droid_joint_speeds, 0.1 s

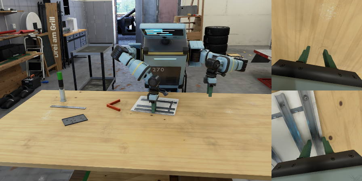R joints 137 16 -127 99 -78 56 -5, 495 -77 20, 0 0 -100, 98 -19 0, 38. L joints 105 64 -69 123 88 -99 -33, 431 299 123, 0 0 -100, 100 0 0, 44. Torso joints 349. Base. Camera 1878 -57 681, -93 -10 -35, -10 100 -2

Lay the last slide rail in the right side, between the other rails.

[0.05, 0.04, 0.03, 0.03, 0.04, 0.05, -0.02, 0.65, 0.00, 0.00, 0.00, 0.00, 0.00, 0.00, 0.00, 0.60, 0.000, 0.000, 0.000, 0.00]
